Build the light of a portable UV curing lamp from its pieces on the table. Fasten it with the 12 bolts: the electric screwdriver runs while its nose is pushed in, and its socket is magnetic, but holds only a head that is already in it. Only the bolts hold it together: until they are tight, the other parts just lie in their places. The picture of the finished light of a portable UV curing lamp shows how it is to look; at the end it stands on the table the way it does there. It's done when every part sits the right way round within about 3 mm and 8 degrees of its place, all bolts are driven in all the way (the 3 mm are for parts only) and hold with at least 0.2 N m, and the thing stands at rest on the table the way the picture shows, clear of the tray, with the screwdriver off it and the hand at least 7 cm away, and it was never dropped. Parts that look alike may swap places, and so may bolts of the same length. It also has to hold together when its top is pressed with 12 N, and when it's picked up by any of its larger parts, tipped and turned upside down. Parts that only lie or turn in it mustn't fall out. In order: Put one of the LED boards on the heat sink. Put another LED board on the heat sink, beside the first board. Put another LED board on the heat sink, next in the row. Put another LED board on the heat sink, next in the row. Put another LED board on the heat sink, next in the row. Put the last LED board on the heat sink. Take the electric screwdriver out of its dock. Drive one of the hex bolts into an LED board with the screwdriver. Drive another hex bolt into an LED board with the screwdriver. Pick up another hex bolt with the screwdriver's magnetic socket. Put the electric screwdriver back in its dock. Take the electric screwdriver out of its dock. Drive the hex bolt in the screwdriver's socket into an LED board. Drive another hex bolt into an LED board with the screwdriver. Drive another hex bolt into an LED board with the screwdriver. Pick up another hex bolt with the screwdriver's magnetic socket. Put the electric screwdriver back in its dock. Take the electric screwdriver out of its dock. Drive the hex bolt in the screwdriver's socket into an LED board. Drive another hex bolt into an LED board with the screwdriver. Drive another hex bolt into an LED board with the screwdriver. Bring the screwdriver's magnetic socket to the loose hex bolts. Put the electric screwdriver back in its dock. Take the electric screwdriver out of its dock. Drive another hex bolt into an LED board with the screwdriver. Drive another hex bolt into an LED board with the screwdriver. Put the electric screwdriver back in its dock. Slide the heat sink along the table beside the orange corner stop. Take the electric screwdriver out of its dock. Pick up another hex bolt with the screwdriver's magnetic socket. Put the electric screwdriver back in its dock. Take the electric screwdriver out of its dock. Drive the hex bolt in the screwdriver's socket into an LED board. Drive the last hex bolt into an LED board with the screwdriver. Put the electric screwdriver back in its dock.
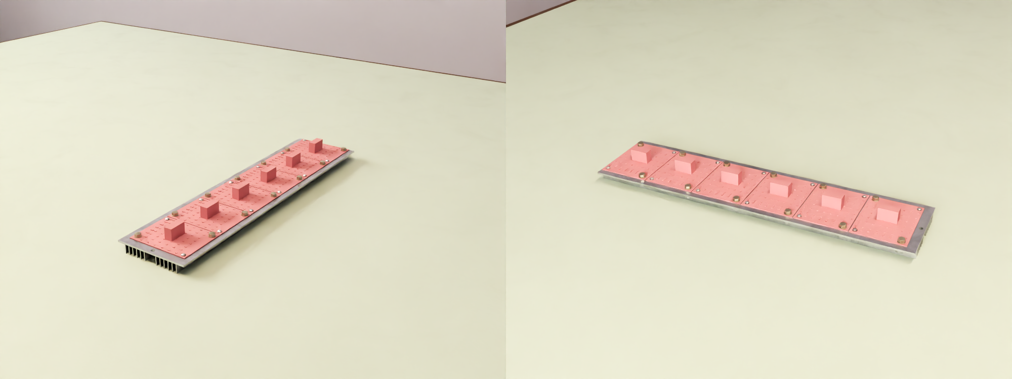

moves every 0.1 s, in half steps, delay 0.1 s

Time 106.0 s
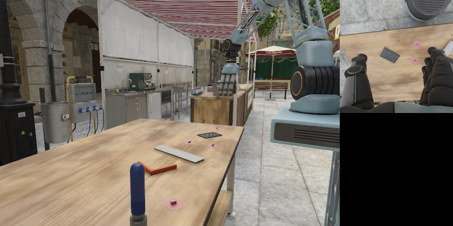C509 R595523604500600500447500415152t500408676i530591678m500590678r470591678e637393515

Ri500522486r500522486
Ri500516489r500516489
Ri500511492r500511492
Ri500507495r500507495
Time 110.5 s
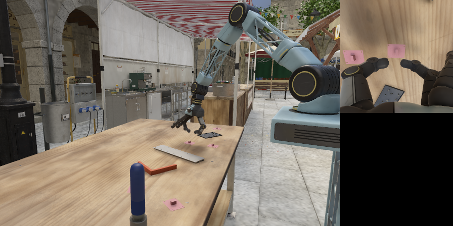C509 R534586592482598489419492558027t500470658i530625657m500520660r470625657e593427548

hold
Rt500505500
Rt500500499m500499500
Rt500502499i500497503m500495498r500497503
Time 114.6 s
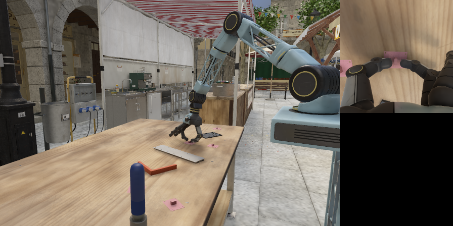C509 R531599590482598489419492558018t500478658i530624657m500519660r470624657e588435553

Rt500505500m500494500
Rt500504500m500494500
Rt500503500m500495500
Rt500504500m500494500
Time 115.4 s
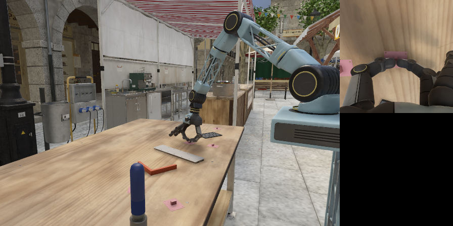C509 R531599590482598489419492558001t500486659i530624657m500510661r470624657e588435553

Rt500504498i500493506m500494497r500493506
Ri500492506r500492506
R500496500t500505498i500492506m500493497r500492506
R500492500i500492506m500492496r500492506
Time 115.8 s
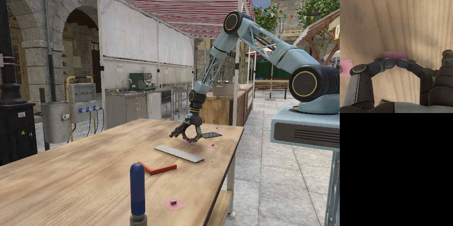C509 R531599590482598489419492558001t500486658i530617663m500509660r470617663e588435553

R502480501t500506497i500492505m500491495r500492505
R502470501i500492505r500492505
R500472500t500507496i500492505m500490494r500492505
R500482500i500492505r500492505
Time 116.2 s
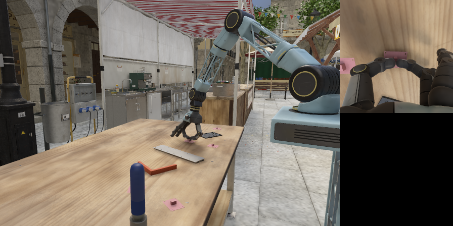C509 R531595590482598489419492558000t500486658i530607670m500509660r470607670e589432551

Ri500493504r500493504
R500498500
Ri500497501r500497501
Ri500497501r500497501
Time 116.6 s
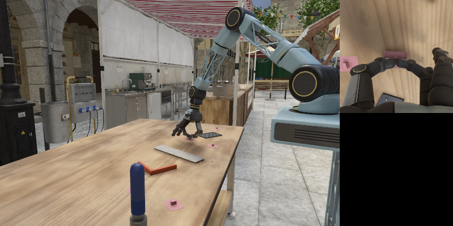C509 R531593590482598489419492558000t500486658i530599675m500509660r470599675e590431550

Ri500497501r500497501
Ri500497501r500497501
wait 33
Rm500490495
hold
R500498500
R498494499
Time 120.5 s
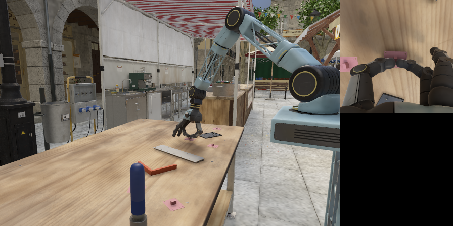C509 R531593590482598489419492558000t500486658i530595676m500509661r470595676e590431550

R493486496500502500500
R488480490500508500500
R476474482500518500500
R464472474500528500500
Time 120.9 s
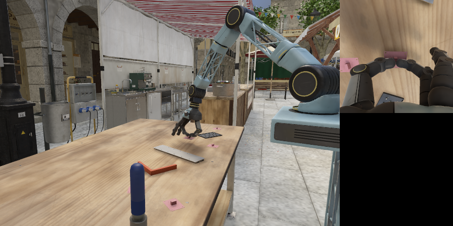C509 R529591589482598490420492560000t500486658i530595676m500509661r470595676e589429548

R454476468498538499500
R454486468499546497500
R458492473501550498500
R463496473500552500500m500490494
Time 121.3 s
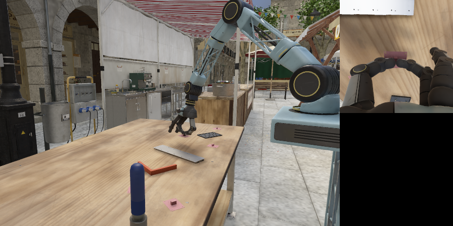C509 R521586583480598494440493579000t500486658i530595676m500509661r470595676e582424539

R468498476500552500500
R468498479500552500500
R465498477498552499500
R465500477498554499500
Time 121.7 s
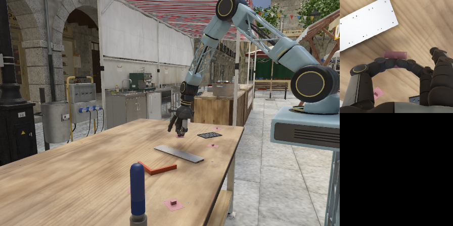C509 R513585578480598502475493597000t500486658i530595676m500509661r470595676e572422529

R465502477500552500500
R465502477500552500500
R467500478500552500500
R467500478500552500500
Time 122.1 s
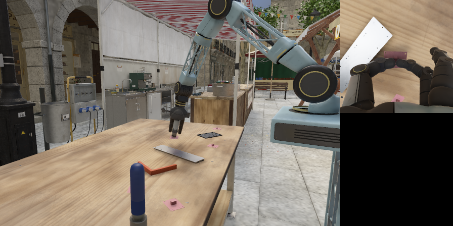C509 R506585574482598508515495599000t500486658i530595676m500509661r470595676e560423516

R465502477500552500500
R460508476500550500500
R454520472501546498500
R453530469501540498500
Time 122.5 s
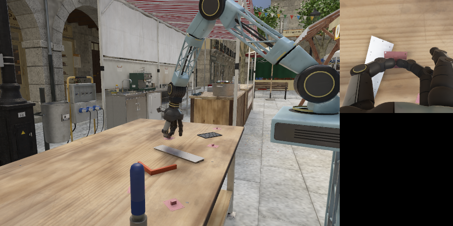C509 R498586569486598514552496586000t500486658i530595676m500509661r470595676e548427501

R458530470500530500500
R469524477502520501500
R484514487502512501500
R494508494
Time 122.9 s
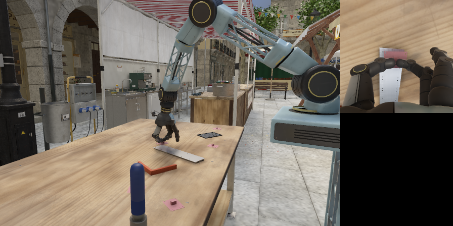C509 R490592563489598517571496571000t500486658i530595676m500509661r470595676e536435489

hold
hold
R501500498500500500500
hold
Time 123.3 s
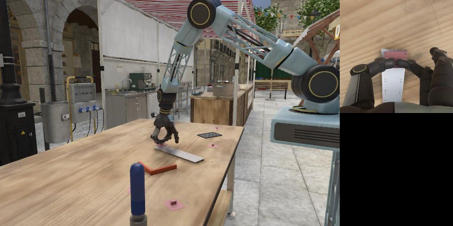C509 R489593562490598517572495569000t500486658i530595676m500509661r470595676e535436488

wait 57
R499502497
R499508494
R498512492501502498500
R500512493
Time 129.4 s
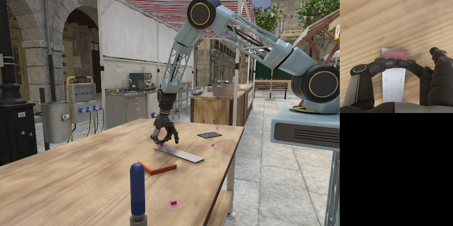C509 R489594562490598517572495569000t500486658i530595676m500509661r470595676e535437488

R499510494
R501506498
hold
hold
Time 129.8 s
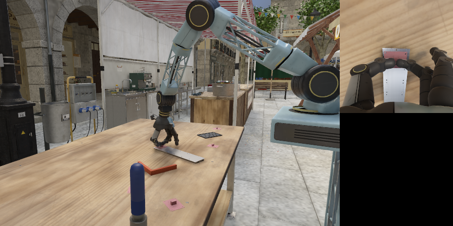C509 R489596561491598518573495569000t500486658i530595676m500509661r470595676e534438487

hold
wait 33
R501500503
R502502501
hold
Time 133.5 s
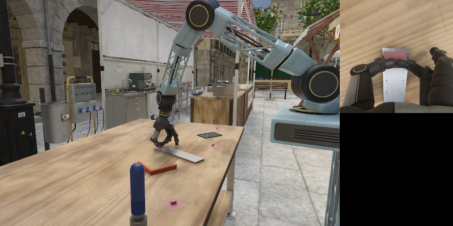C509 R489596561491598518573495568000t500486658i530595676m500509661r470595676e534438487

R502502501501500498500
R502502501
hold
hold
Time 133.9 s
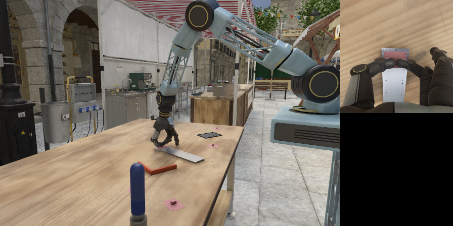C509 R489596561491598518573494568000t500486658i530595676m500509661r470595676e533439486

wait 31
Rt500505497m500492496
Rt500502499m500497499
Rt500499500m500501500
hold
Rt500499500
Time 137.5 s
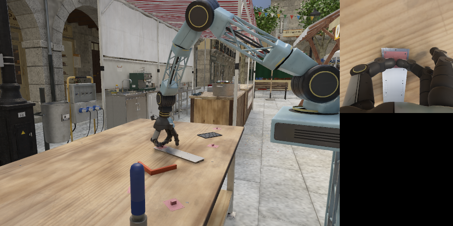C509 R489596561491598518573494568001t500485658i530595676m500509661r470595676e533439486

Rt500498500m500502500
Rt500496500m500503500
Rt500494500i500509496m500508500r500509496
Rt500493500i500517491m500509500r500517491
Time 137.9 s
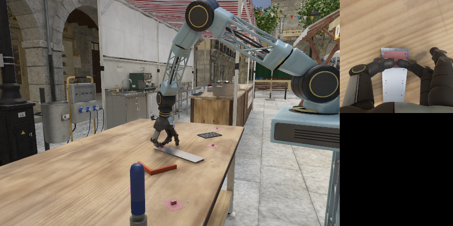C509 R489596561491598518573494568006t500483658i530595676m500512661r470595676e533439486

Rt500496500i500517491r500517491
Ri500516489r500516489
Ri500514489r500514489
Ri500511491r500511491
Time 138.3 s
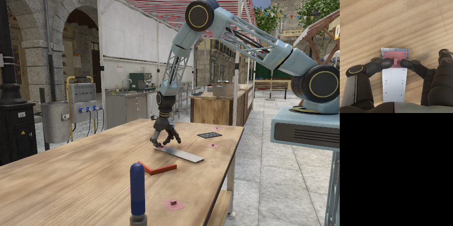C509 R489596561491598518573494568018t500478658i530614665m500520661r470614665e533439486

Ri500508494r500508494
hold
hold
hold
hold
hold
hold
hold
hold
R500500500
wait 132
R500498500
R500496500
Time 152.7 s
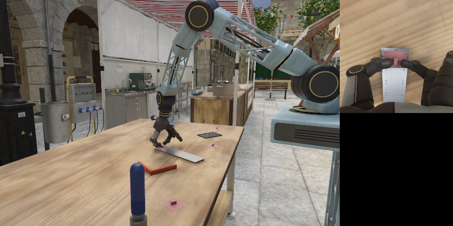C509 R489596561491598518573494568019t500478658i530624657m500520661r470624657e533439486

R504486501500502500500
R510474499500504500500
R525462502500508500500
R542454506500514500500
